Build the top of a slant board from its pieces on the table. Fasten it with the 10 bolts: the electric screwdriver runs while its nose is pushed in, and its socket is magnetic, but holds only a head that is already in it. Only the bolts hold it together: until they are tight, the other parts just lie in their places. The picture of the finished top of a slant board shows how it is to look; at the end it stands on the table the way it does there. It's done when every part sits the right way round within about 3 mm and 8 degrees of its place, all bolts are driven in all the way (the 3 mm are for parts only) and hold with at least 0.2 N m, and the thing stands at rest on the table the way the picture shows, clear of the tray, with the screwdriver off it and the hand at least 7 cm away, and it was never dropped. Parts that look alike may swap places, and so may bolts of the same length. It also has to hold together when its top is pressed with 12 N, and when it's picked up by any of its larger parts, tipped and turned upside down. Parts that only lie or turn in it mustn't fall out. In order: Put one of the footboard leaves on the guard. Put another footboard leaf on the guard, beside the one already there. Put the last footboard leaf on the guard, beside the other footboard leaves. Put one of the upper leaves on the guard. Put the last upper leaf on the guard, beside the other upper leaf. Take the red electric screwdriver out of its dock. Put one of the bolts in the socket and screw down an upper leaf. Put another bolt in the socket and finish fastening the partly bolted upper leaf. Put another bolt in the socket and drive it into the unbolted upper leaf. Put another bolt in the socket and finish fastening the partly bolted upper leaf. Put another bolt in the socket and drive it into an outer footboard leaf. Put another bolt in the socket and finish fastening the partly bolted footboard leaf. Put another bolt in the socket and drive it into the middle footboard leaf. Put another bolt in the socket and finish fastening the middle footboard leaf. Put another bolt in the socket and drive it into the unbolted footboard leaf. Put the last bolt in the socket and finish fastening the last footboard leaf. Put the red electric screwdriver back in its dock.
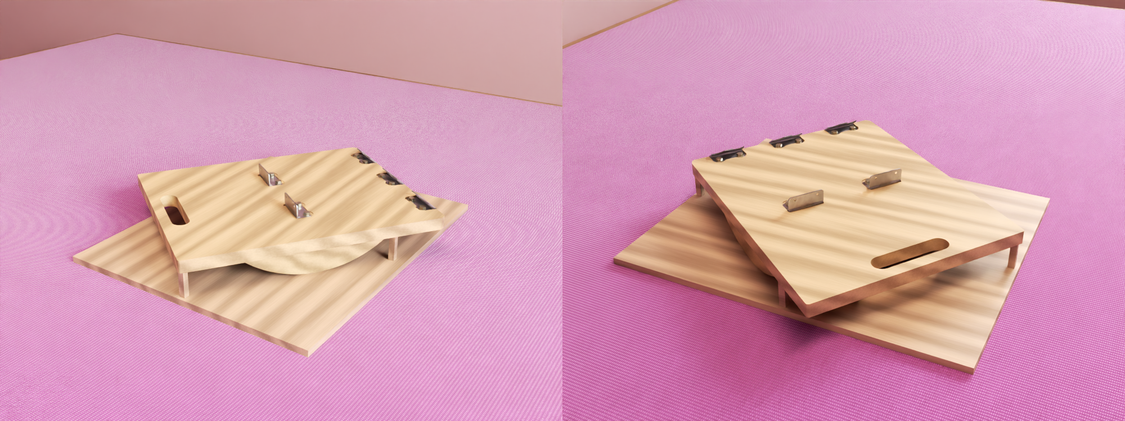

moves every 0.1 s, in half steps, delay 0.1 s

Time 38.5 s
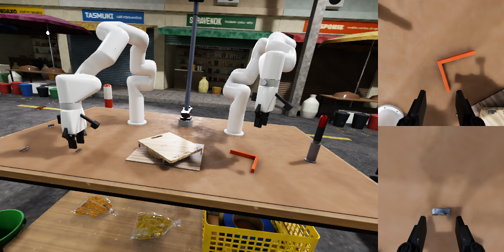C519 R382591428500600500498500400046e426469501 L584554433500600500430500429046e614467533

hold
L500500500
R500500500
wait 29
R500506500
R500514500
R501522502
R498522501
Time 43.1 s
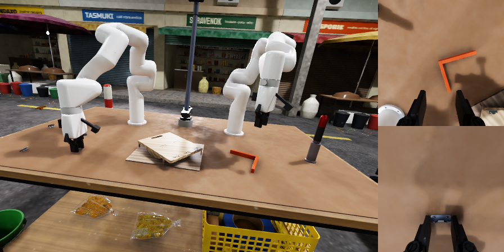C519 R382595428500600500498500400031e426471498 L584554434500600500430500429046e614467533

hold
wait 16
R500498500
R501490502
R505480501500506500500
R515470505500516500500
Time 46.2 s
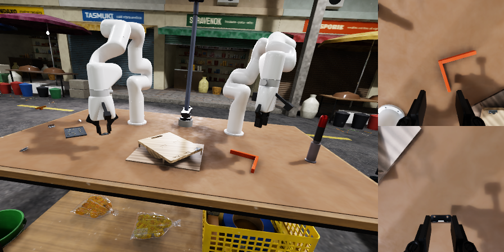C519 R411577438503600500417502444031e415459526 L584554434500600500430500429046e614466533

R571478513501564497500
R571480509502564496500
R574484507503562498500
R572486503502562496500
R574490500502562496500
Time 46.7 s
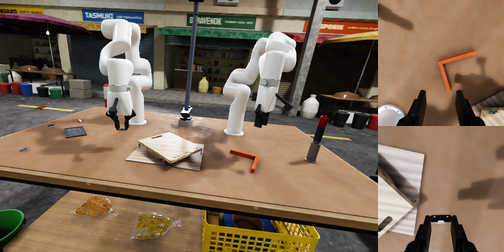C519 R430571441504600499400504501031e409458532 L584554434500600500430500429046e614467533

R572492496502564496500
R575492492502562496500
R573494489502562496500
R576498487503562498500
R572500484503564498500
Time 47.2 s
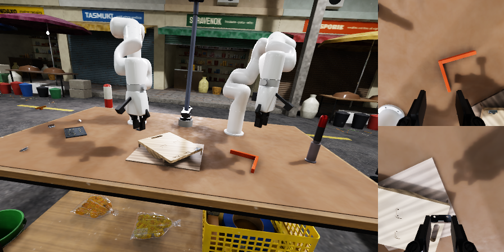C519 R451569439506600498418506557031e417458529 L584554434500600500430500429046e614467533

R570502484502562496500
R572504480502562496500
R574506479502560496500e563514481
R572506476504562495500
R570506472504564495500
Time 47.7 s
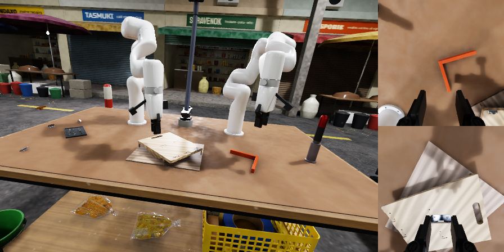C519 R470571433508600498464505593031e431461523 L584554434500600500430500429046e614467533

R570508472502562496500
R571512474503562498500
R565512472505562497500
R569514470504562495500
R566516470504562495500
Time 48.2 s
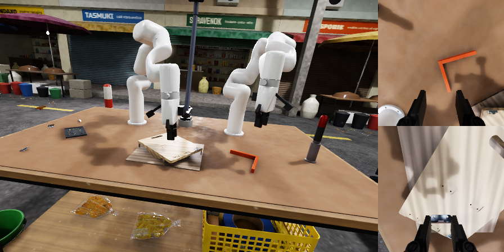C519 R489573426509600497523501597031e448468518 L584554434500600500430500429046e614467533

R566518470504560495500
R553520472502552496500
R545524478503544498500
R530526484503530498500
R517524490501518497500
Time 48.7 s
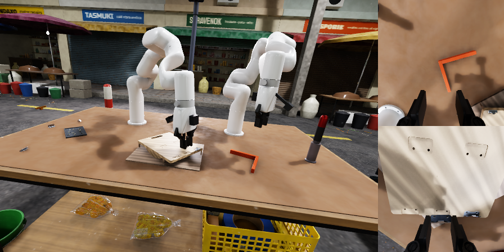C519 R504579418510599496567496575031e461478513 L584554434500600500430500429046e614467533

R507518496
R503510501
R498506501
hold
hold
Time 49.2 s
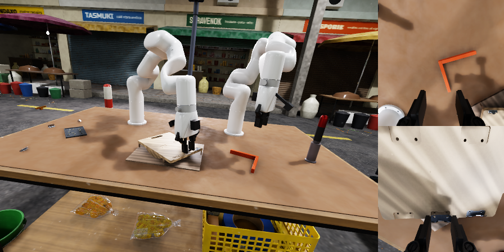C519 R506583417511599495570496571031e464481511 L584554434500600500430500429046e614467533

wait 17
R502502499
R502506499
R503508501
R503508501
R500504500
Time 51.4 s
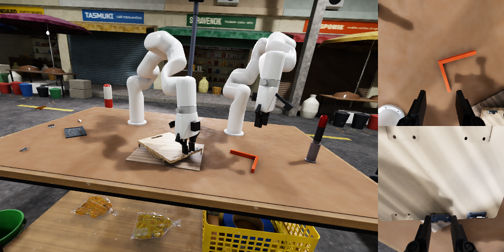C519 R506584417511599496570496571031e464482511 L584554434500600500430500429046e614467533

R496502498
R496500498502500503500
R500502500503500510500
R502504499504500514500
R502504499505500516500
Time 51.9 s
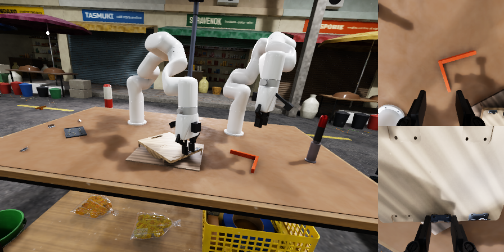C519 R506585417506600497570498571031e465483510 L584554434500600500430500429046e614467533

R500504500504500511500
R498502501
R498500501
hold
R498500501501500502514
R498500501501500502512
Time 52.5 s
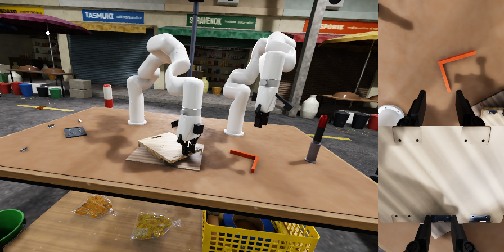C519 R506585417500600499570501571031e467486509 L584554434500600500430500429046e614466533

hold
hold
hold
hold
hold
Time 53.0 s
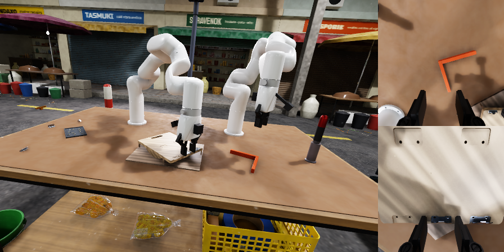C519 R506585417499600500570501571043e467486509 L584554434500600500430500429046e614466533

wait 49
R500498500
R501492502
R498480501
R490468499500496500500
R479458496502488499503e486480508
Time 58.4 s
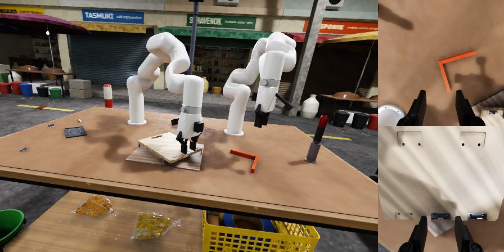C519 R505582417499600499570501571043e467485510 L584554434500600500430500429046e614466533

R460456496502476499500
R440460497500464500500
R415468491500450500500
R403478491502442499500
R395486489500438500500
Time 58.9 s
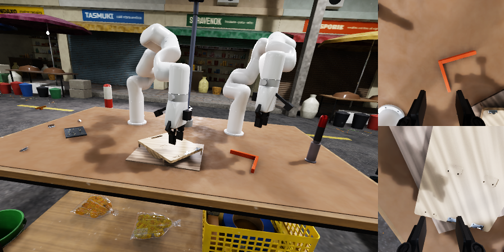C519 R489572416500600500542500591046e459477512 L584554434500600500430500429046e614467533

R400484485500438500500
R401486483500438500500
R394488480500438500500
R393488478501436502500
R395488477500436500500
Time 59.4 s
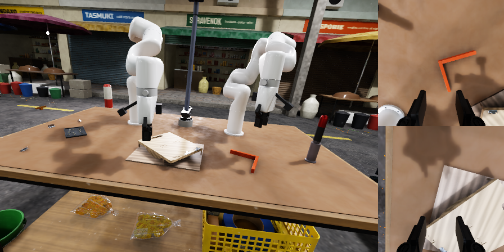C519 R461569412501600500485500599046e445469510 L584554434500600500430500429046e614467533

R396490479500438500500
R393492478500438500500
R398492478500436500500
R394494475500436500500e479504480
R398494478500436500500
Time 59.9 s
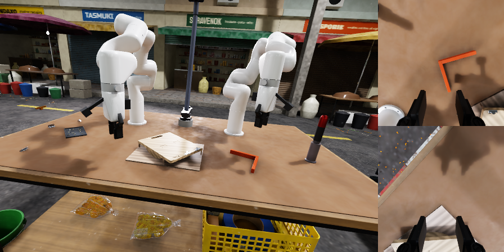C519 R432566406501600500431500573046e435468507 L584554434500600500430500429046e614467533

R400496481500438500500
R394498482500438500500
R395502484500438500500
R394502487500436500500
R393500490500436500500
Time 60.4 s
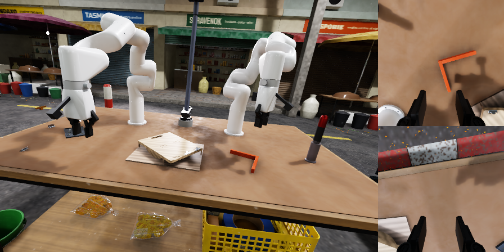C519 R404566401500600501402500521046e428469500 L584554434500600500430500429046e614467533

R394504494500438500500
R393504497500438500500
R392506502500438500500
R395508507500438500500
R397510515500438500500
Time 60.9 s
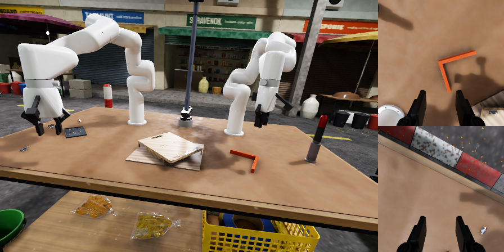C519 R374567401500600501407500463046e417473494 L584554434500600500430500429046e614467533

R394510522500436500500e462510490
R398510529499436498500
R408514537499438498500
R402514547498436501500
R407516551500438500500
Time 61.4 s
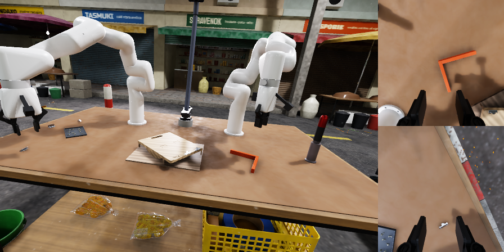C519 R347570409500600501444501417046e406475492 L584554434500600500430500429046e614467533

R423514546500444500500
R433510540498452501500
R450508530500464500500
R468506521500480500500
R490504506500490500500
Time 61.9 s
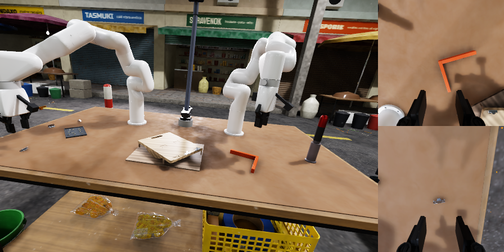C519 R329573420499600501485501401046e397476495 L584554434500600500430500429046e614466533

R495500503500498500500
hold
hold
hold
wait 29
R502504499500498500500
